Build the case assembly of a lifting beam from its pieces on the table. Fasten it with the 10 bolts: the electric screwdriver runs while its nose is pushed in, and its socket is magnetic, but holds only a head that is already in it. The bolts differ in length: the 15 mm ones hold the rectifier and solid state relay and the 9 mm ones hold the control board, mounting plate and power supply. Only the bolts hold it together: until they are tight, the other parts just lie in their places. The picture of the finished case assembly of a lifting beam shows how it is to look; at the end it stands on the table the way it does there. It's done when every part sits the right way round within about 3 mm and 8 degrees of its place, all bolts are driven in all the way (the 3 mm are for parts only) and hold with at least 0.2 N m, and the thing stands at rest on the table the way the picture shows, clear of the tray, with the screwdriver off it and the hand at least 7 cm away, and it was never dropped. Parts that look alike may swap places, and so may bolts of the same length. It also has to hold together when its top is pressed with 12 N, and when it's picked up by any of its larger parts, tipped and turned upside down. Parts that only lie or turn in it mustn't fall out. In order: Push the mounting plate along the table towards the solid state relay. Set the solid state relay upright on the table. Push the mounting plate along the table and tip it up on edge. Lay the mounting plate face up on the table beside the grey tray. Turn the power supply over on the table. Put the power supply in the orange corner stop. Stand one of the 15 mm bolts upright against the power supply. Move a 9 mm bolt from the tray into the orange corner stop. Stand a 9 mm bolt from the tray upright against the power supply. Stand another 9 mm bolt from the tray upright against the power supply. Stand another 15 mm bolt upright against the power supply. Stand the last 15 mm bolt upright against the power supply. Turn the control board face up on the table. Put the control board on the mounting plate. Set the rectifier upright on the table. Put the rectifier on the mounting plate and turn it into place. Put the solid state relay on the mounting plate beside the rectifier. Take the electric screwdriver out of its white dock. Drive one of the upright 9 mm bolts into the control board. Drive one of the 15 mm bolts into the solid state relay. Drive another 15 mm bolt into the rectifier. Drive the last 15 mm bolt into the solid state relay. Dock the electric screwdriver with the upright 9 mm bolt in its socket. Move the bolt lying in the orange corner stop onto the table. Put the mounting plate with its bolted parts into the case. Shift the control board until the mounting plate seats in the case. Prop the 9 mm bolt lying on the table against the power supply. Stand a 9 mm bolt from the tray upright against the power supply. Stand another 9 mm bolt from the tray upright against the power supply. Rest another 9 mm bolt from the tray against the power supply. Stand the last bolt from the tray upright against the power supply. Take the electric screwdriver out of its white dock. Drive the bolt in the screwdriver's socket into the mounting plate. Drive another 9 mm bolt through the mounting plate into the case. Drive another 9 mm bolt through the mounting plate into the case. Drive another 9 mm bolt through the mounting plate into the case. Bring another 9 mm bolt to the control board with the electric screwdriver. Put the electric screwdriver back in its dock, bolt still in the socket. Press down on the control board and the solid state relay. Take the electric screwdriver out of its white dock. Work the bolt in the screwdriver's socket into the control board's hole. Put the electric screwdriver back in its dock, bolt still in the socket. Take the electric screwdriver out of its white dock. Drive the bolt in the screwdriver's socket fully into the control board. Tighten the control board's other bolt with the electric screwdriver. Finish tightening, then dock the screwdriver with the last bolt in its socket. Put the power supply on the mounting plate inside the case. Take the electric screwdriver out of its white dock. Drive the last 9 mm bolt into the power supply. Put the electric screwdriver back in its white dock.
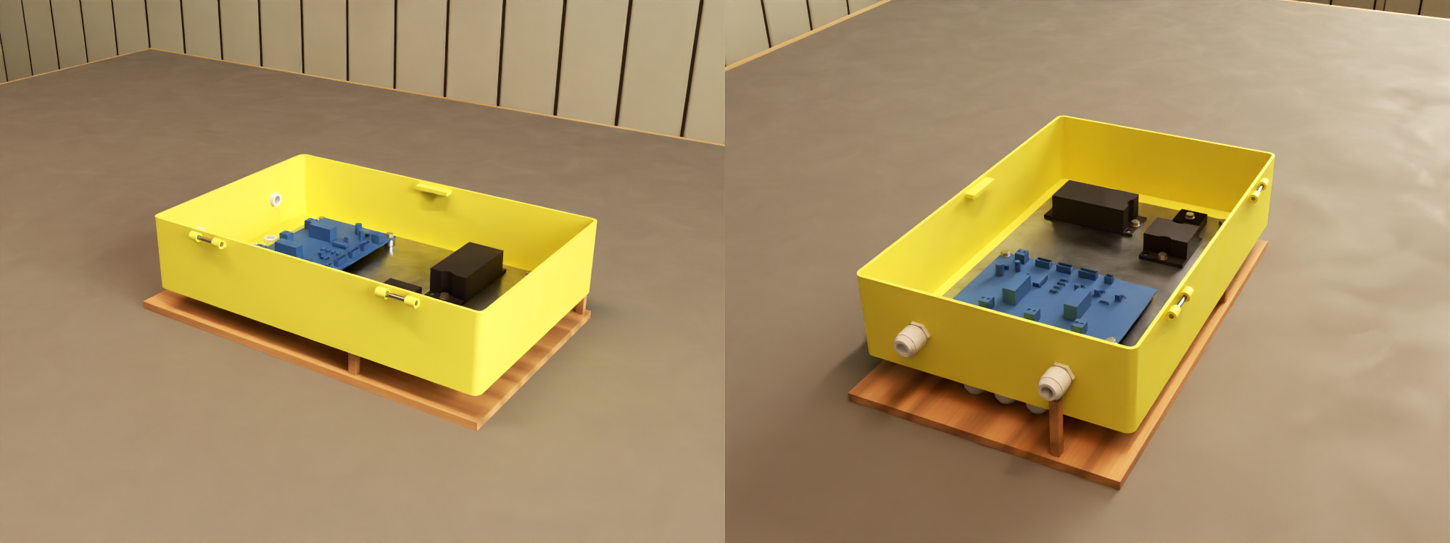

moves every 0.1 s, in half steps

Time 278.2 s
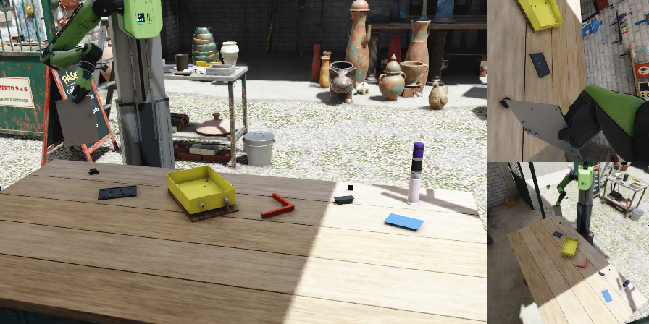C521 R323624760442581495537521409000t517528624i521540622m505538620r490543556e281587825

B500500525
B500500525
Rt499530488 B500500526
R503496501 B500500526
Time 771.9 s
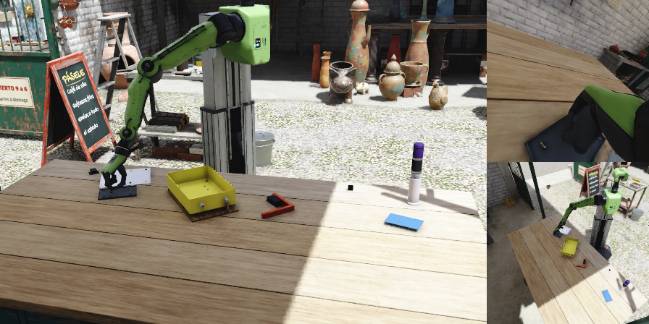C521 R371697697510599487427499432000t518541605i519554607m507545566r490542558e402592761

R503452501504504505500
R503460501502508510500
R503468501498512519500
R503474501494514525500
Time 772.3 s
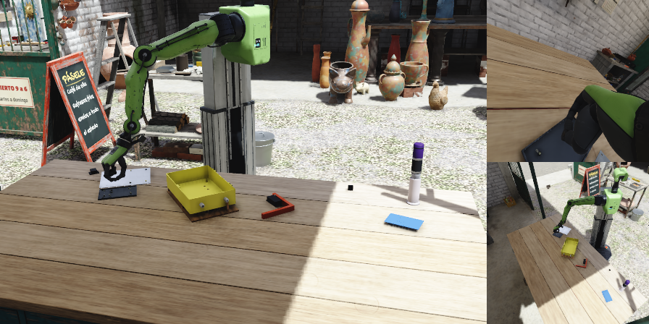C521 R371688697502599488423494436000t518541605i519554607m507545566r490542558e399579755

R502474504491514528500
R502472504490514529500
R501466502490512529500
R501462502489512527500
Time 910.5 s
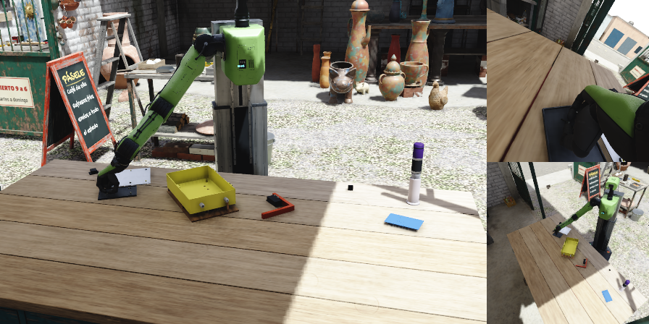C521 R360704701497599489411502546003t517534606i518561608m506543574r490540566e409636763

R496506495497498499500
R499508498499498498500
R500508500499498498500
R501510502
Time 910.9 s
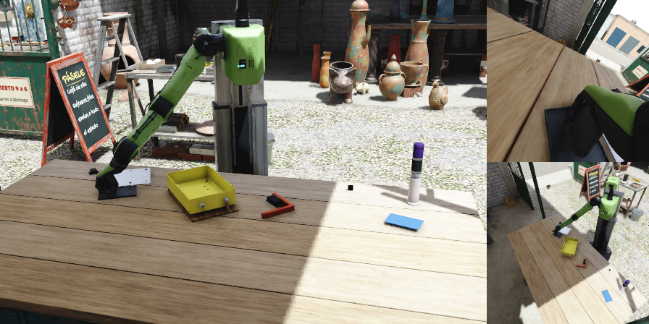C521 R360705700498599488411503545003t517534606i519560607m506543574r490540566e410636762

Ri499500501
hold
Ri499500502
Rt500500501
Ri499501502
R503510501
Rt500502499i500498500m500500499r500501499
Rt501505498i501496499m500500497r500500497
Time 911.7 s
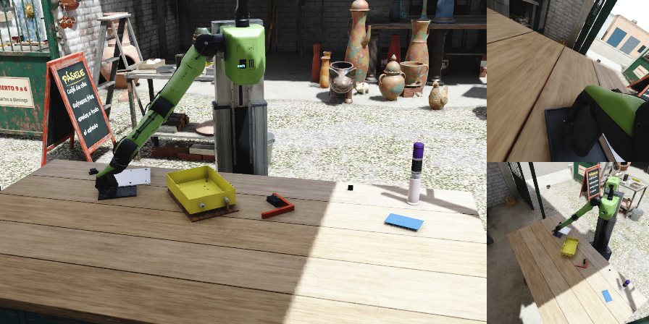C521 R359705700497599488411503545002t517534606i518560607m506543574r490540566e409636762

Rt501506497i501495498
Rm500500497r500500497
Rt500503499i500498500m500500497r500500497
Rm500500497r500500497
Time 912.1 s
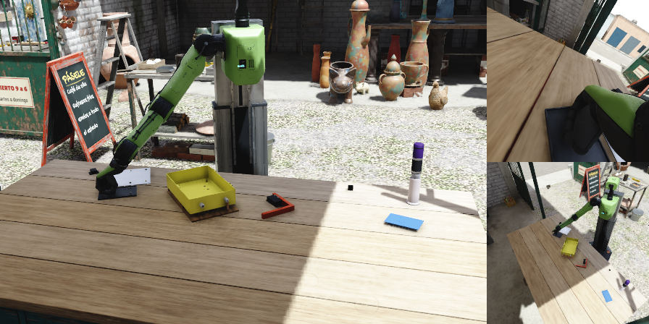C521 R359706700498599488411503545000t518540603i519555605m507543570r490540562e410636762

R500500500500500500500i500498500m500500497r500500497
Rt500501500m500500497r500501497
Rt500500501i500499501m500500497
Rt500501501m500501498r500502499
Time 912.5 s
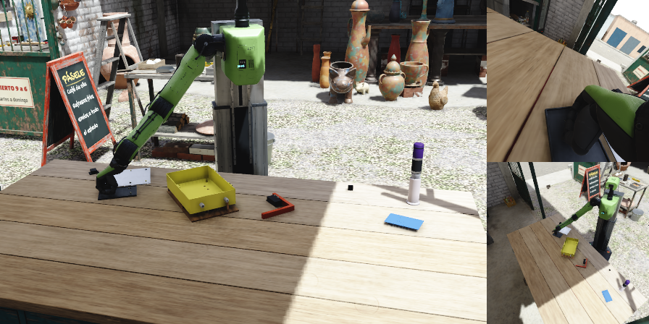C521 R359705700497599488411503545000t518540604i519554605m507543566r490541558e409636762

Rt500502500i500498500
Rt500503499i500497499
Rt500502499i500498499
R502506499501500497500t500501500i500499500
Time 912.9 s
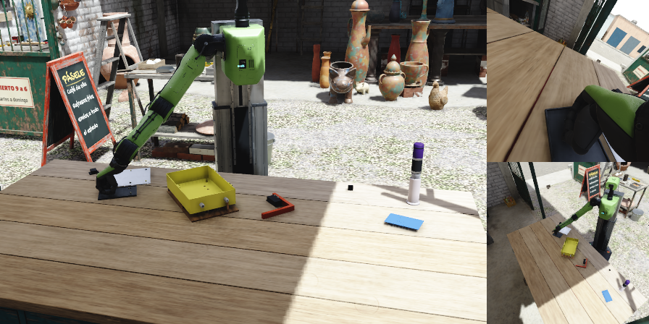C521 R359705700497599488411503545000t518541605i519554606m507544565r490542558e409636762

R504506498t500499501i500501501m500499509r500498508
Rt500501500i500499501m500499507r500498506
Rt500503499i500497500m500500502r500500502
Rt500504498i500496499m500500497r500500497
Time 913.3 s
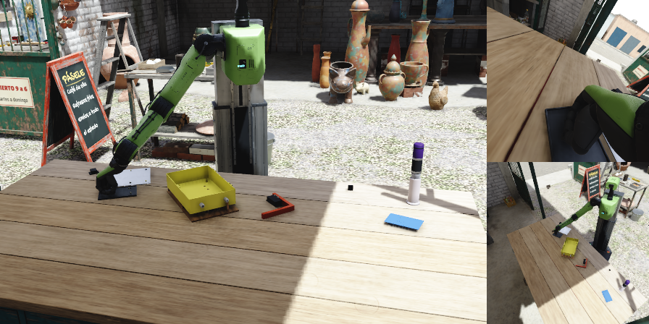C521 R359705700498599488411504545000t518541605i519554606m507543571r490541563e410635761

Rr500500497
Rt500504498m500500497r500500497
Ri501496499m500500497r500501497
Rm500500497
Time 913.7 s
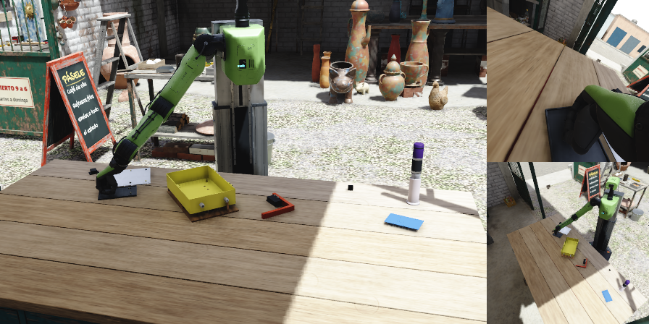C521 R359705700498599488411504545000t518541605i519554606m507543567r490541559e410635761

Rm500500497r500501497
R502508499502498499500
R502506499m500501498r500501498
hold
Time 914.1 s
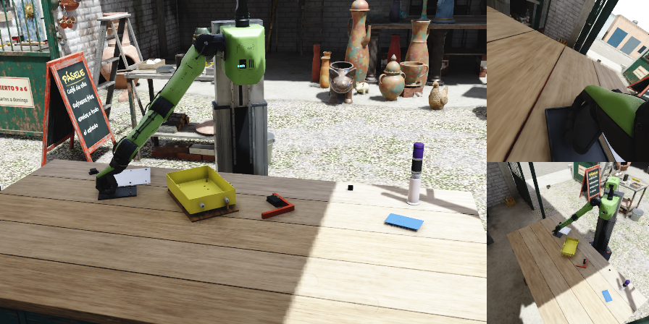C521 R360705700498599488410504544000t518541605i520554606m507544564r490542556e410635761

Rm500501499
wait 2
R502504499
hold
R502502499
R502500499t501504498
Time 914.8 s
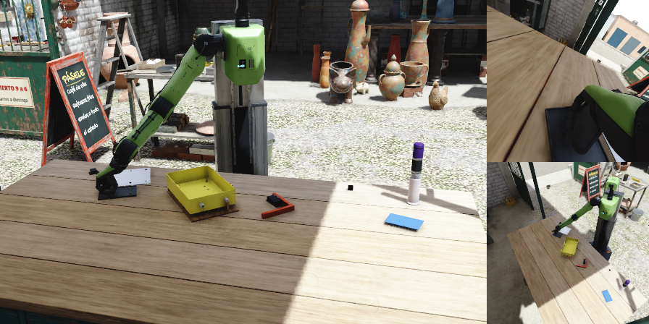C521 R360705700498599489410503544000t518541605i520554607m507545563r490543556e410635761

R500498500500502500500
R500496500
hold
hold
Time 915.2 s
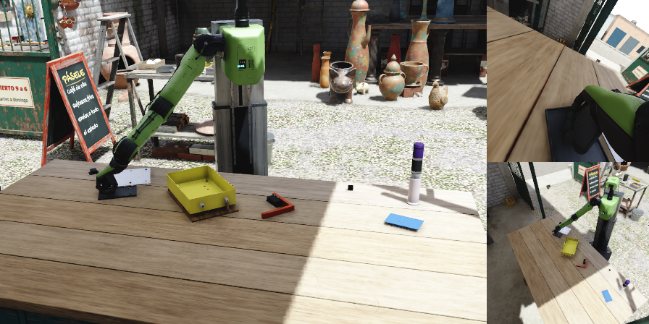C521 R360705700498599489411503545000t518541605i520554607m507545563r490543556e410635761

hold
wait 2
Ri500497498
R501496502t500503498
R501490502501500502500t500503499i500498499
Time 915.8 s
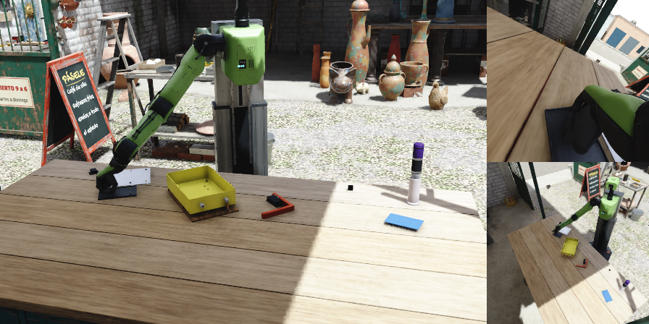C521 R360704700498599489411503545000t518541605i519554607m507545563r490543556e410635761

R501488502t500502499
R500488500m500500501r500500501
R502492499500502500500i500499499
hold
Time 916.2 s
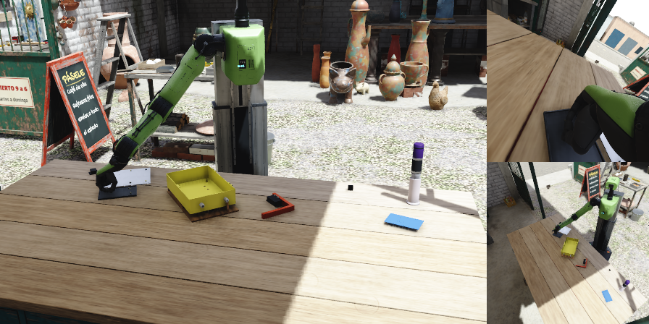C521 R360702700497599489411502546000t518541605i519554607m507545564r490543557e409635762

Rm500500501r500500501
Ri500498499
Rm500500502r500499501
hold
hold
Rr500500501
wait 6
Rt500502500
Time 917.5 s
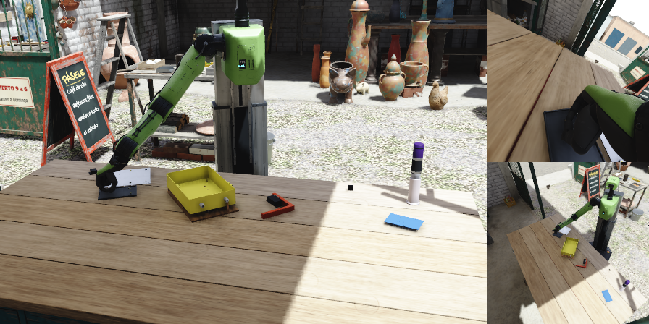C521 R360702700497599489411502546000t518541605i519554607m507544566r490542559e409635762

hold
hold
hold
R500494500
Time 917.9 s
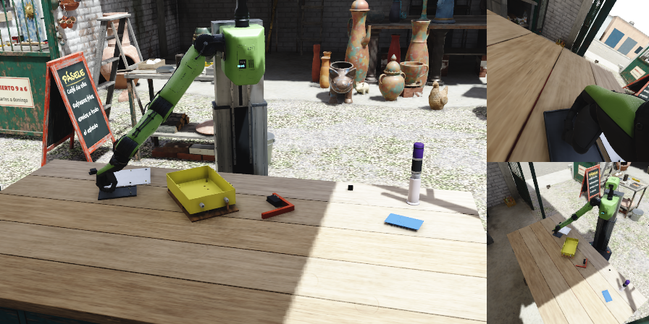C521 R360702700497599489411502546000t518541606i519554607m507544566r490542559e409635762

R500486500503500501500
R500474500504500503500
R500462500502500504500
R502448499501500506500
